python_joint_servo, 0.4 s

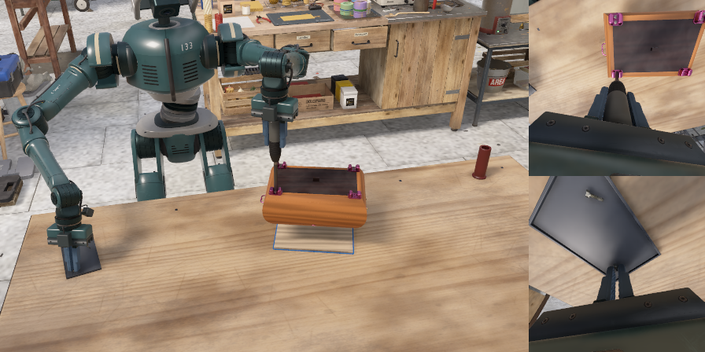R joints 67 43 -89 68 -113 59 -131, 581 -329 18, 25 -8 -96, 27 96 0, 7. L joints 97 29 -75 56 84 -108 -6, 591 250 348, 1 0 -100, 54 84 0, 32. Torso joints 407. Base. Camera 1783 12 994, -84 15 -53, 19 98 -3
right.servo_j([1.161, 0.746, -1.559, 1.193, -1.975, 1.028, -2.295])
right.gripper.move(0.007)
left.servo_j([1.687, 0.505, -1.301, 0.978, 1.473, -1.889, -0.096])
left.gripper.move(0.032)
torso.move(0.407)
base.move(0.000, 0.000, 0.000)

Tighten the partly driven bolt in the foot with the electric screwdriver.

right.servo_j([1.185, 0.601, -1.517, 0.879, -1.747, 1.200, -2.562])
right.gripper.move(0.009)
left.servo_j([1.676, 0.506, -1.305, 0.976, 1.472, -1.883, -0.099])
left.gripper.move(0.000)
